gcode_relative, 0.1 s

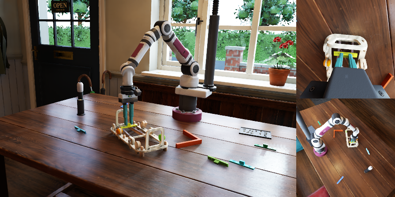R 400 -144 60, 4 7 -100, -87 50 0, 17. Camera 1375 488 471, -85 -46 -24, -49 87 3

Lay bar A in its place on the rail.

G91 G1 X-0.7 Y-1.3 Z-1.3 A0.4 B-0.4 C0.0 S6.9
